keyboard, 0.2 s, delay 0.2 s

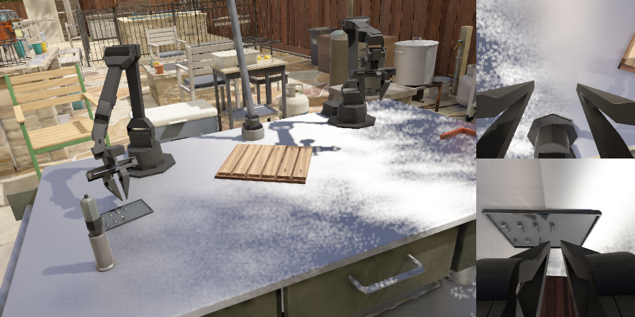R -388 527 949, 35 82 -46, 76 3 64, 13. L 466 383 1310, 0 100 -9, -100 0 7, 54. Camera 574, -3 41 91, 100 8 0

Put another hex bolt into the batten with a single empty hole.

R> a1 f4 e1
